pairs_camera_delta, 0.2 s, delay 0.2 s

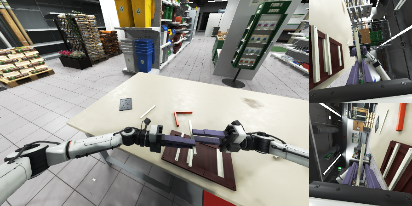R 170 139 442, -99 -8 13, 1 79 61, 34. L 146 162 411, 99 9 -11, 0 -79 -61, 12. Base. Head 8 38. Camera 526, 0 -79 -61

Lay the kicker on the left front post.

R: position x=+0 y=-1 z=-1 rotation rx=+0.0 ry=+0.3 rz=-0.4 grip=-34 | L: position x=+0 y=+0 z=+0 grip=-12
